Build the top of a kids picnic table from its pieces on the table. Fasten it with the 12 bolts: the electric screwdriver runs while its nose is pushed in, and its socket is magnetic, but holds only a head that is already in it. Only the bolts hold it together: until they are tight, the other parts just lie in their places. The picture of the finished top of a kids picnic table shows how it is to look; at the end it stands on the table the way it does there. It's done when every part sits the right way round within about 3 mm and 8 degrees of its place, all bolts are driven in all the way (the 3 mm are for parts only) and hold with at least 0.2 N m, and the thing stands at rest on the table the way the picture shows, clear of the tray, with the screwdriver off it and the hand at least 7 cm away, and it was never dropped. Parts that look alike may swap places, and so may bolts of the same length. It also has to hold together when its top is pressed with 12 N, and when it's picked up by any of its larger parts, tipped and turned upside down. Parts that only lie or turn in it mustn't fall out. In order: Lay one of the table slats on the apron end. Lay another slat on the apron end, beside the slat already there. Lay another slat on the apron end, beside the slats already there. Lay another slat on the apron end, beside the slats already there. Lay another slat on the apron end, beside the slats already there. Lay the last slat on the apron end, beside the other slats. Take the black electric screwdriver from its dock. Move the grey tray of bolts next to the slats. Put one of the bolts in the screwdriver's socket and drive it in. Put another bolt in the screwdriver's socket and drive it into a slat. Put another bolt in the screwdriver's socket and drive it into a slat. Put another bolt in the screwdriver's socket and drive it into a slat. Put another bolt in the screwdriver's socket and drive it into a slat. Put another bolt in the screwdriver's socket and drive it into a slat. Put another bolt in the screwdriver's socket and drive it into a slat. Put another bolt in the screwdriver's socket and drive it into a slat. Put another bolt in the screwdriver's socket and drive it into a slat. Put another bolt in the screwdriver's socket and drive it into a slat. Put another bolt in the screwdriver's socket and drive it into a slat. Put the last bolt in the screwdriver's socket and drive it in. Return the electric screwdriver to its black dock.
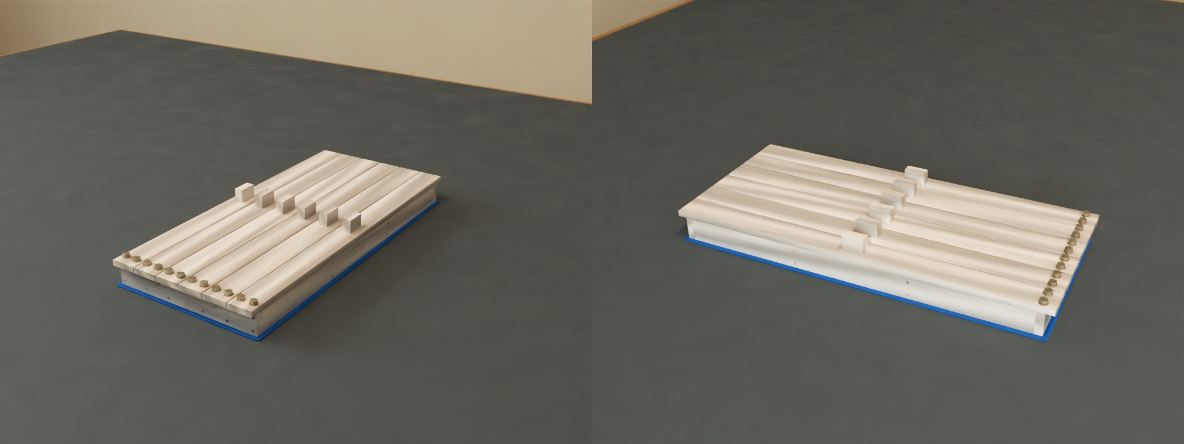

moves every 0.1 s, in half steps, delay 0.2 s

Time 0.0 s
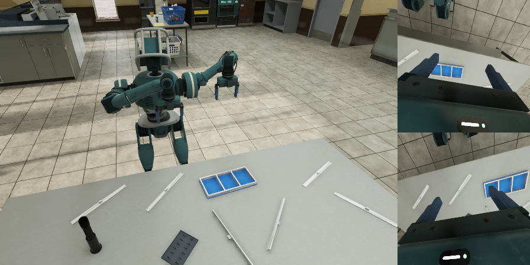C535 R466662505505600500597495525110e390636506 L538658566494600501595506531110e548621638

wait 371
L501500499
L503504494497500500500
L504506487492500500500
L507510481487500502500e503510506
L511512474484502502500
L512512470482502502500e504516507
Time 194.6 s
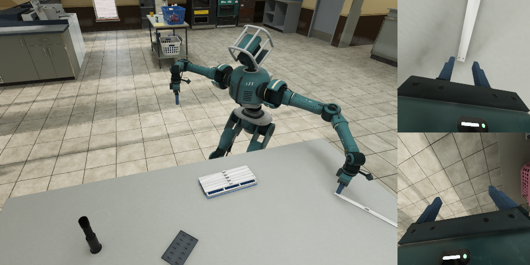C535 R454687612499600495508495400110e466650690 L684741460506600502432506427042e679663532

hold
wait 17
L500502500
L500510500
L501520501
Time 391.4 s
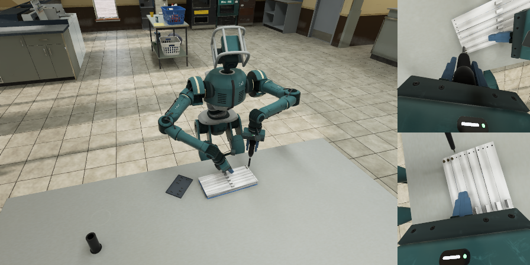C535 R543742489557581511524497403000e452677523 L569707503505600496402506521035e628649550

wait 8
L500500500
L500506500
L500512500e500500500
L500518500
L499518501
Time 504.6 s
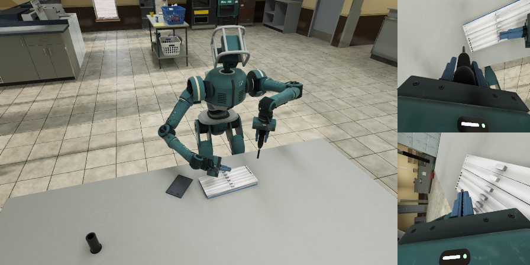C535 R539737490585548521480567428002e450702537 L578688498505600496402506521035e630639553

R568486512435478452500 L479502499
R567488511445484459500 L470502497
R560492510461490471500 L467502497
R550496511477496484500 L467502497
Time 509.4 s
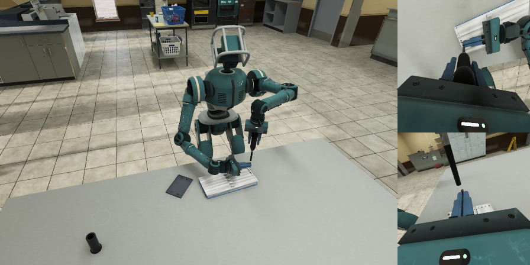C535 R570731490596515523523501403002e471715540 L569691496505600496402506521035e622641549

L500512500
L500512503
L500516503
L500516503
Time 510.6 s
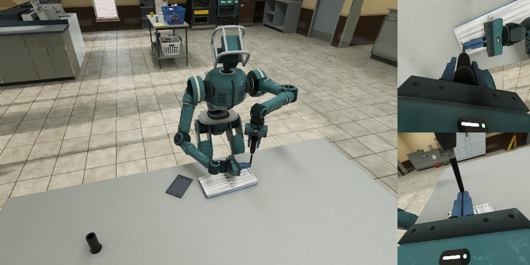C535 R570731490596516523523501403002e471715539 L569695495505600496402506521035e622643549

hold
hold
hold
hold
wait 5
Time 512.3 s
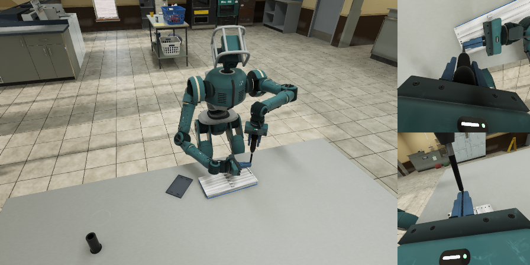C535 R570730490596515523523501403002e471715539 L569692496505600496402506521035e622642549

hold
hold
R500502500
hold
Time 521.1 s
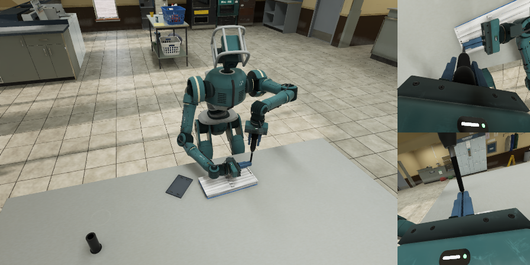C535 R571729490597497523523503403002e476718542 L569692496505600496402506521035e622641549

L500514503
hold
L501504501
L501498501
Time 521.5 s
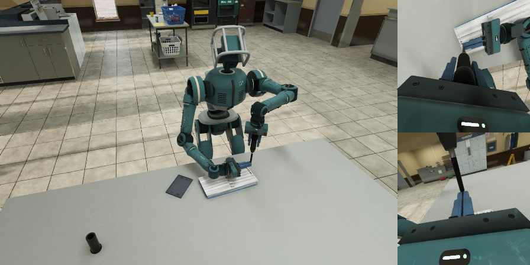C535 R571729490597498523523503403002e475718542 L569693496505600495402506521035e623642549

L500496500
L500496500
L500498500
hold
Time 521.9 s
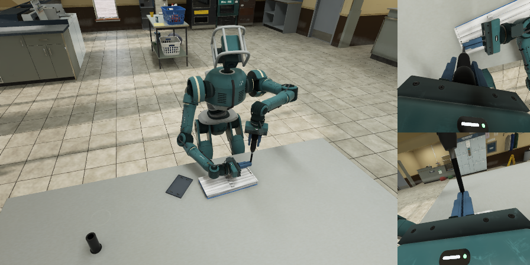C535 R571729490597498523523502403002e476718542 L569693496505600495402506521035e623642549

hold
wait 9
R500498500500500500515
R500498500500500500507
hold
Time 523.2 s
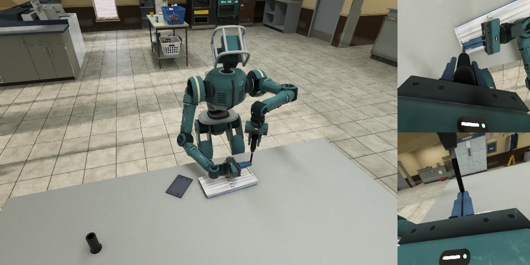C535 R571728490597497523523503403002e476718542 L569692496505600496402506521035e622642549

hold
hold
L500498500
L500496500
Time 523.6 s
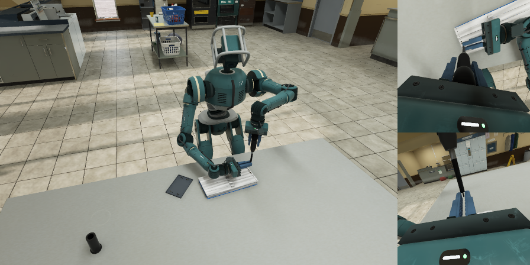C535 R571728490597498523523503403008e476718542 L569692496505600496402506521035e622642549

L500490500
L500486500
R494502500 L500484500
R487502496 L501488499
R474502492 L506502494
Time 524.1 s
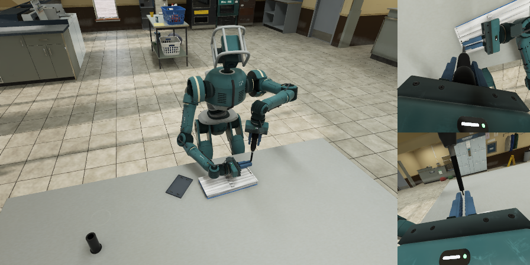C535 R571728490597497523523502403007e476718542 L569691496505600496402506521035e622641549

R464500488499500501500 L512522490
R459504486497500509500 L515546487
R459508486496500518493 L517560488
R466514484491500533500 L512560490
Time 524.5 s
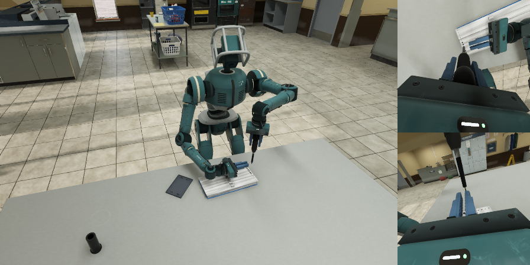C535 R565728488597499523523502403007e473717542 L571693494505600496402506521035e622642549

R471518484487500546500 L508548494
R475520482483500556500 L504532498
R477524481482500560500 L503520500
R477522481482500563500
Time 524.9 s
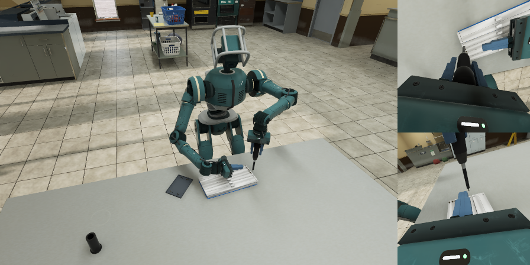C535 R557731485594526522523501403000e465712538 L573705492505600496402506521035e624648548

R475524482483500561500
R477526484483500556500
R478530485486500547500
R486532489491500533500
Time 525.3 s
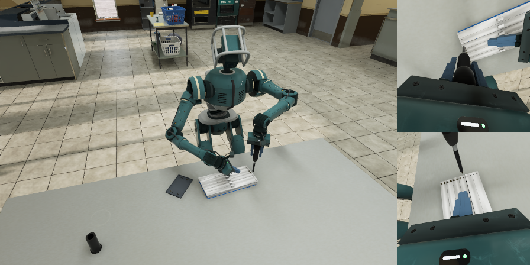C535 R550735480573566516523499403000e461700530 L573707492505600496402506521035e624649548

R491530495495498520500
R496524499
R497516500
R500510500
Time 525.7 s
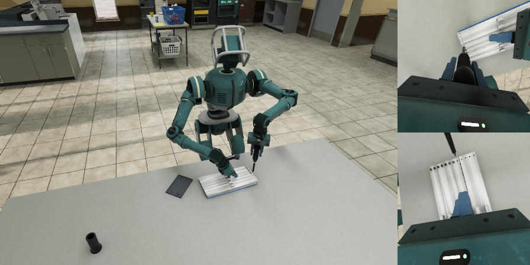C535 R547741478557581512524497403000e463696526 L573707492505600496402506521035e624649548

hold
hold
hold
hold
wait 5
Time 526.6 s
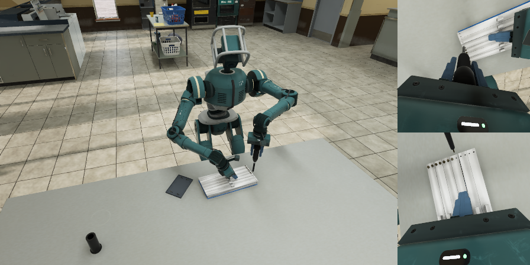C535 R547743478557581512524497403000e463696526 L573707492505600496402506521035e624649548

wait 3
L499502501
L499506501
L500514500
L499518499
L499518499
L500512500
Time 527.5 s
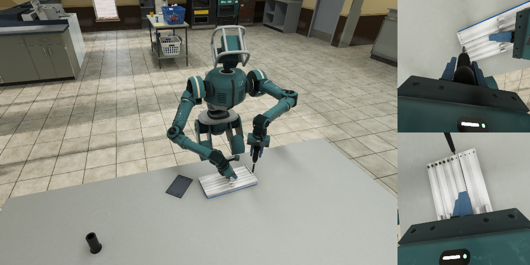C535 R547743478557581512524497403000e463696526 L573709492505600496402506521035e624650548

L500510500
L500506500
L500504500
hold
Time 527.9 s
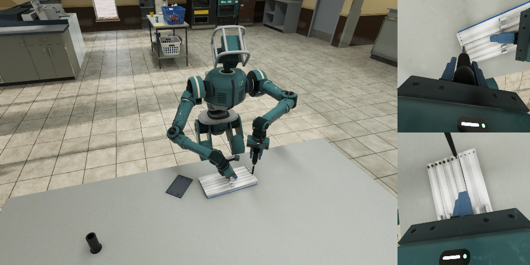C535 R547743478557581512524497403000e463696526 L573712492505600496402506521035e624652548

hold
hold
hold
hold
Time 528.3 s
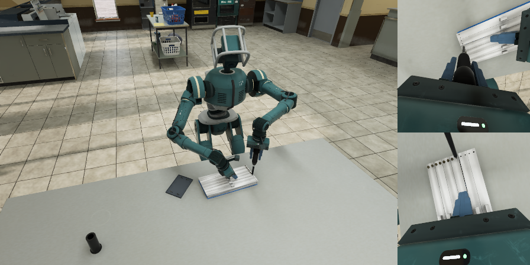C535 R547743478557581512524497403000e463696526 L573713492505600496402506521035e624652548

hold
hold
L500502500
L500506500
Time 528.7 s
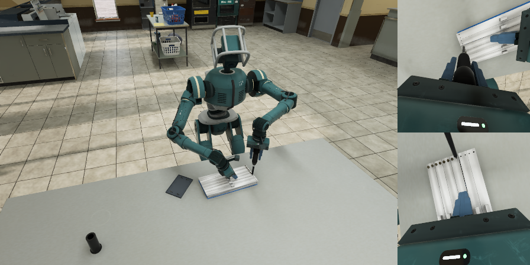C535 R547743478557581512524497403000e463696526 L573713492505600496402506521035e624652548

L500508500
L500510503
L500514503
R500500500 L501516501
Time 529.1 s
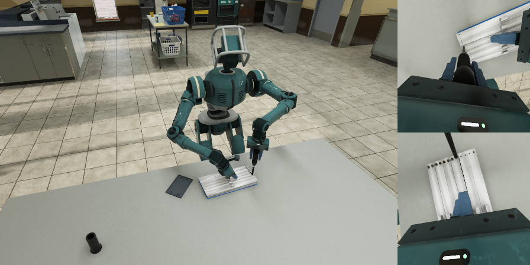C535 R547742478557581512524497403000e463696526 L573714492505600496402506521035e624653548

L501514501
hold
R500504500 L501512501
R499508501
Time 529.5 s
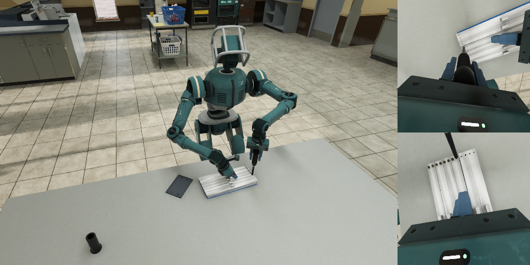C535 R547742478557581512524497403000e463696526 L573715492505600495402506521035e624653548

R496514502
R496514502 L501512501
R499514501
R500510500 L501514501
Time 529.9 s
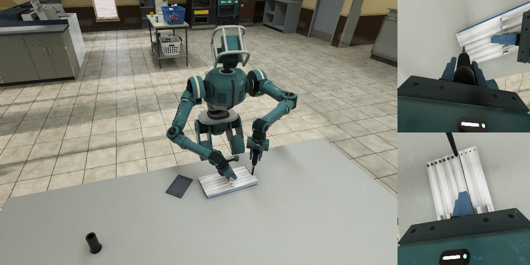C535 R546744478557581512524497403000e463697527 L573715492505600495402506521035e624653548

hold
R500512500500500503500
hold
hold
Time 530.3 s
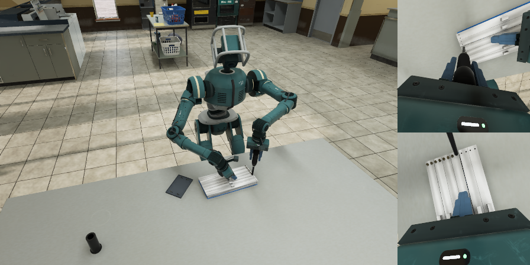C535 R546745478558581511524497403000e463697527 L573715492505600495402506520035e624654548

hold
hold
hold
L500514500
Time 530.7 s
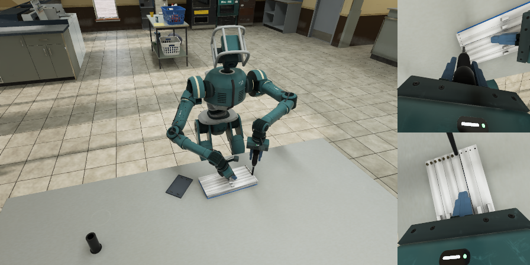C535 R546745478557581511524497403000e463697527 L573715492505600495402506521035e624654548

hold
hold
L501514501
hold
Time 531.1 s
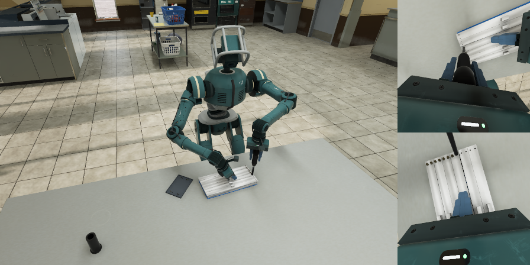C535 R546745478557581511524497403000e463697527 L573715492505600495402506520035e624654548

hold
hold
hold
hold
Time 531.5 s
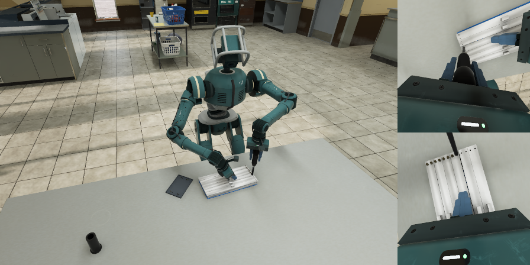C535 R546745478557581511524497403000e463697527 L573715492505600495402506520035e624654548

hold
hold
hold
hold
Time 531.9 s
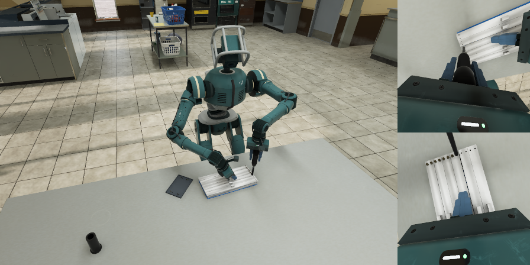C535 R546745478557581511524497403000e463697527 L573715492505600495402506520035e624654548

hold
hold
hold
hold
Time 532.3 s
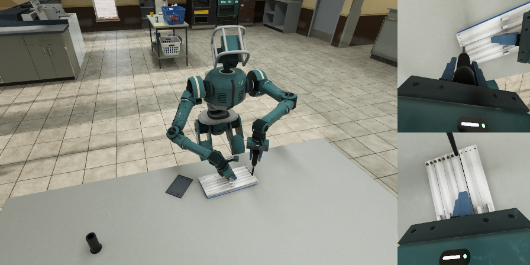C535 R546745478557581511524497403000e463697527 L573716492505600495402506520035e624654548

hold
hold
hold
hold
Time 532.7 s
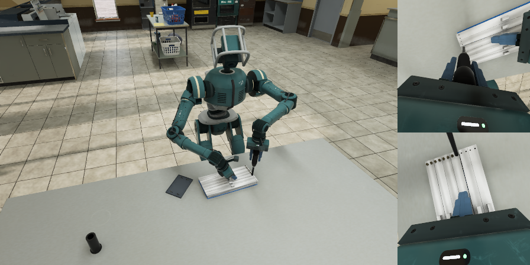C535 R546745478557581511524497403000e463697527 L573716492505600495402506520035e624654548

hold
hold
hold
hold
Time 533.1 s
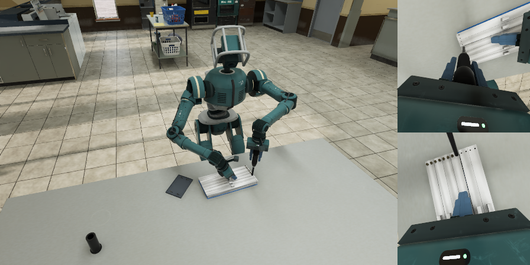C535 R546745478557581511524497403000e463697527 L573716492505600495402506520035e624654548

hold
hold
hold
hold
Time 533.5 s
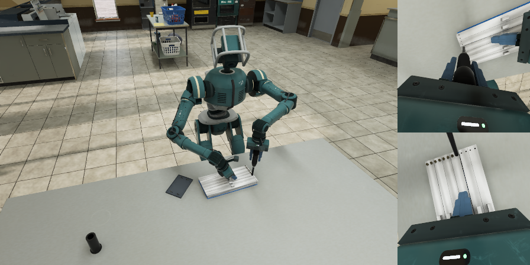C535 R546745478557581511524497403000e463697527 L573716492505600495402506520035e624654548

hold
hold
hold
hold
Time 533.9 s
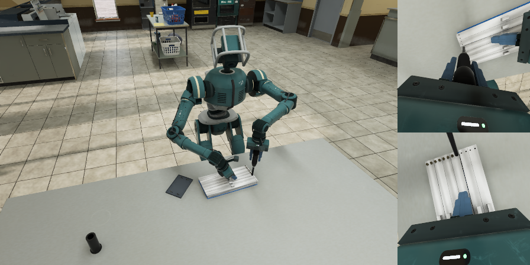C535 R546745478557581511524497403000e463697527 L573716492505600495402506520035e624654548

hold
hold
hold
hold
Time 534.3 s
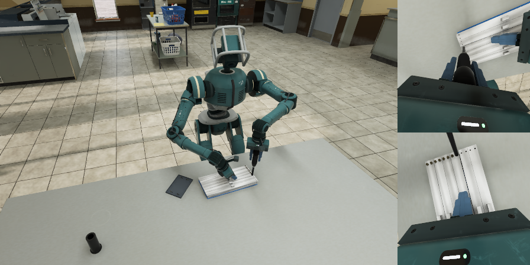C535 R546745478557581511524497403000e463697527 L573716492505600495402506520035e624654548

hold
hold
hold
hold
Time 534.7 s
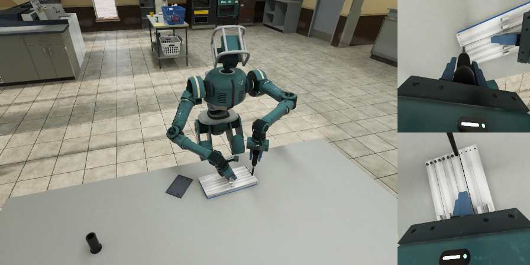C535 R546745478557581511524497403000e463697527 L573716492505600495402506520035e624654548

hold
hold
hold
hold
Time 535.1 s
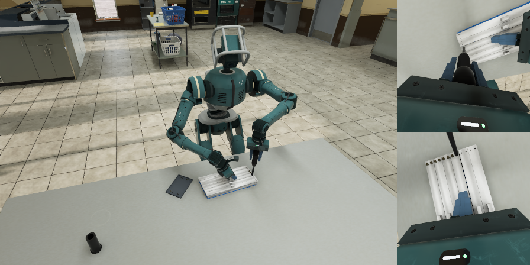C535 R546745478557581511524497403000e463697527 L573716492505600495402506520035e624654548

hold
hold
hold
hold
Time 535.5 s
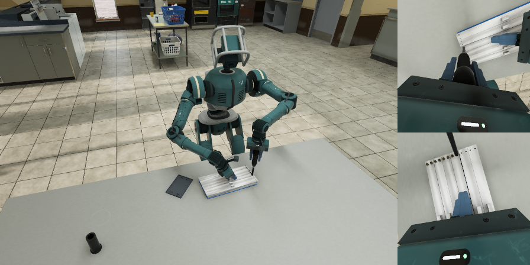C535 R546745478557581511524497403000e463697527 L573716492505600495402506520035e624654548

hold
hold
hold
hold
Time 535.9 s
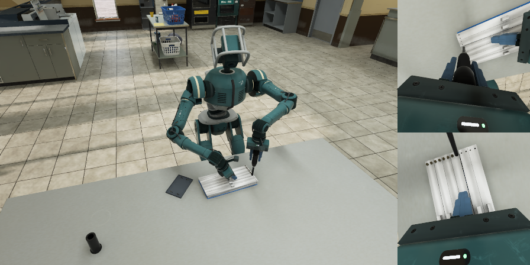C535 R546745478557581511524497403000e463697527 L573716492505600495402506520035e624654548

hold
hold
hold
hold
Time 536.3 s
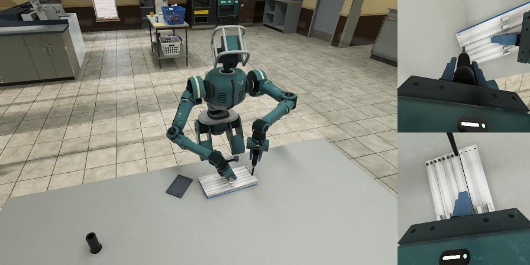C535 R546745478557581511524497403000e463697527 L573716492505600495402506520035e624654548

L500510500
L500508500
L500502500
L500496500
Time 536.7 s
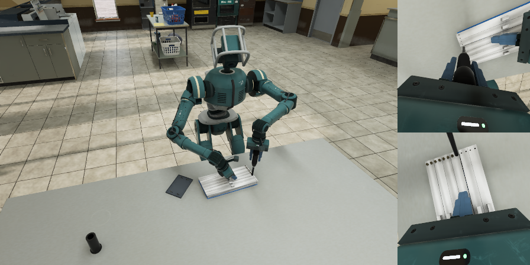C535 R546745478557581511524497403000e463697527 L573716492505600495402506520035e624654548

R499510501 L499488499
L499480499
R499504501 L500466500
R499496501 L501460501
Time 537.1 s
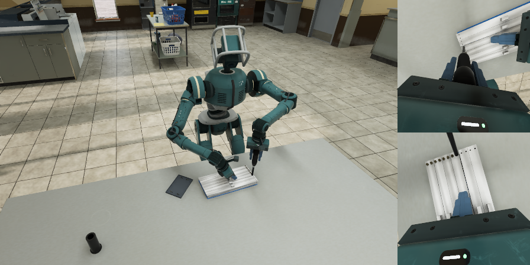C535 R546745478557581511524497403000e463697527 L573714492505600496402506521035e624653548

R497482500 L506454506
R494470500501502501500 L510444510
R479470502502506507500 L515436517
R459480503503510511514 L517432519e520458516
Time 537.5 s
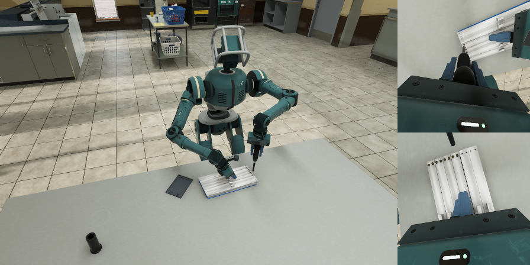C535 R546742478557582511524497403000e462697527 L574705493505600496402506521035e624649548

R434490503505516518509 L517436519
R415500505506522525500 L515446517
R404508505506526528500 L509462511
R400514507506528528500 L507476507
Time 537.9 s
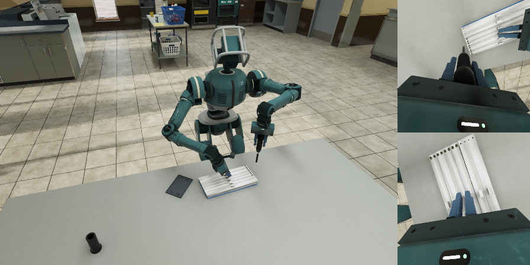C535 R534738479549587509514502401008e456693527 L577692497505600496402506521035e629642551

R398514506505528530500 L503488503
R397510504502528530500
R394510504501528528500 L500498500
R394510504501530528500
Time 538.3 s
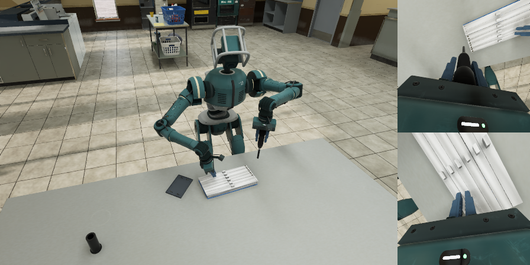C535 R512740481531595504493506400008e445688532 L578688498505600496402506521035e630639553

R395508506499530527500
R398508506499530527500
R410508505498526523500
R424506505496522521500
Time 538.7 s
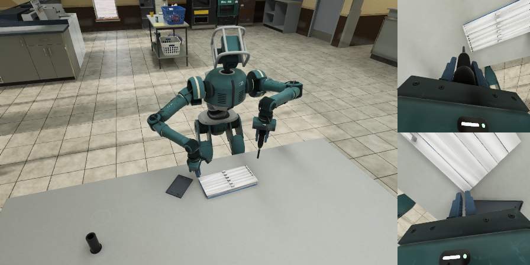C535 R488741484512599498470502405008e434683538 L578687498505600496402506521035e630639553

R445506503496516516500
R465504502499510510500
R483502500
hold
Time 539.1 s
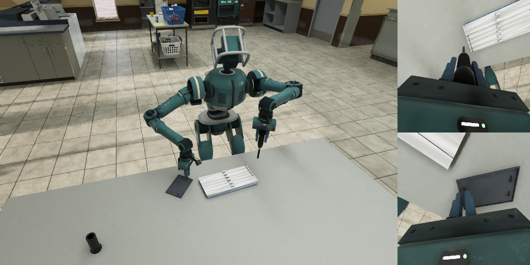C535 R473741485498600495457495410008e429679543 L578687498505600496402506521035e630639553

hold
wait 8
R500500500500502500500
hold
hold
